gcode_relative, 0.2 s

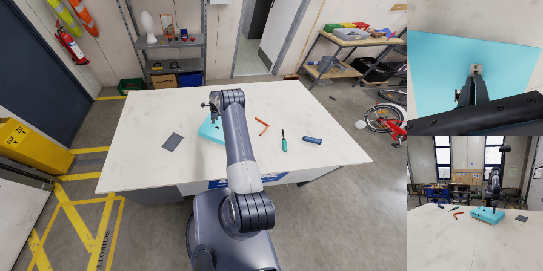R 685 2 82, -1 0 -100, 99 -13 -1, 6. Base. Head -6 54. Camera 15 146 843, 58 -6 -81, -10 -99 0

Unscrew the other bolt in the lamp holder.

G91 G1 X-0.1 Y0.4 Z0.1 A-0.1 B0.1 C11.5 S0.0
